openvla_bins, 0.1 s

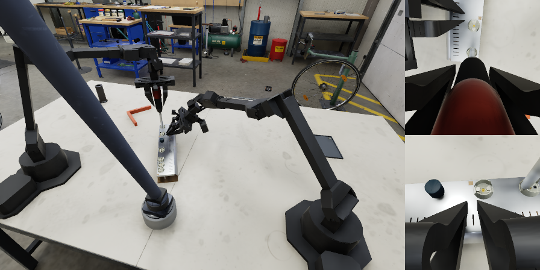R -140 -9 869, -70 62 35, -13 -60 79, 10. L -181 -131 845, 2 81 59, -99 10 -11, 35. Camera 571, 1 -80 -60

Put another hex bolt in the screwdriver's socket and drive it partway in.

128 128 128 128 128 128 36 128 125 126 128 128 128 91
